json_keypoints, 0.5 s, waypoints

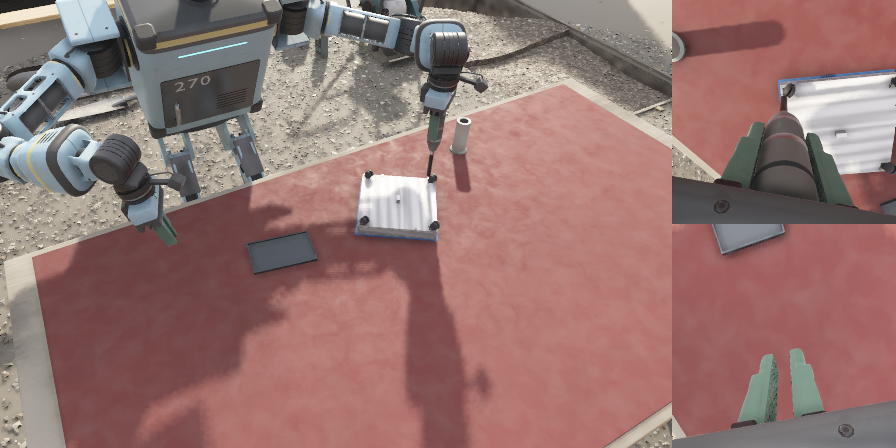R 520 -245 122, 11 24 -96, 96 -27 5, 13. L 530 415 180, 0 1 -100, 61 -79 0, 36. Base. Camera 1362 -310 909, -63 34 -70, 47 88 1
{"right": {"points": [506.7, -273.5, 237.8, 504.6, -240.3, 121.3, 536.3, -249.4, 122.8]}, "left": {"points": [529.5, 413.9, 300.4, 547.2, 392.1, 180.3, 512.9, 436.9, 180.4]}, "base": [0.0, 0.0, 0.000]}

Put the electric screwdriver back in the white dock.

{"right": {"points": [506.3, -273.9, 238.1, 504.3, -240.6, 121.7, 536.0, -249.7, 123.2]}, "left": {"points": [513.8, 443.1, 364.6, 519.6, 434.9, 244.6, 509.2, 452.8, 244.6]}, "base": [0.1, 0.1, 0.000]}
